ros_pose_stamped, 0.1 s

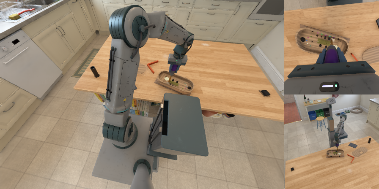R -198 -460 175, 0 0 -100, 100 1 0, 34. Base. Head -80 58. Camera -65 82 667, 9 -52 -85, -99 -17 0
pose: {position: {x: -0.1982, y: -0.4599, z: 0.1751}, orientation: {x: -0.704, y: -0.710, z: 0.001, w: 0.002}}
gripper: {position: 0.0343}
base: {forward: 0.0000, left: 0.0000, turn_left: 0.000}
head: {pan: -1.397, tilt: 1.014}

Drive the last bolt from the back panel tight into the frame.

pose: {position: {x: -0.1984, y: -0.4590, z: 0.1670}, orientation: {x: -0.705, y: -0.710, z: 0.001, w: 0.000}}
gripper: {position: 0.0243}
base: {forward: 0.0001, left: 0.0000, turn_left: 0.000}
head: {pan: -1.395, tilt: 1.014}
